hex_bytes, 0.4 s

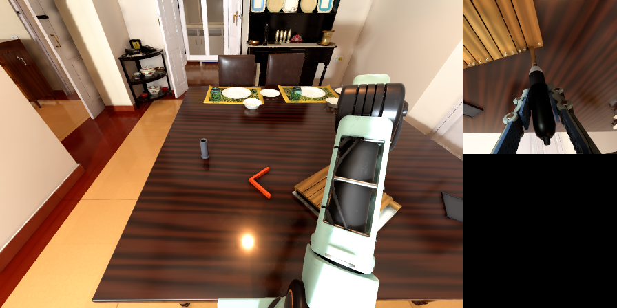R 553 471 653, 41 87 26, -53 0 85, 29. Base. Camera 688, 0 66 76, 100 0 0

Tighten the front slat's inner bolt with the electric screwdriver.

83C7FF869800800800FF6800800800
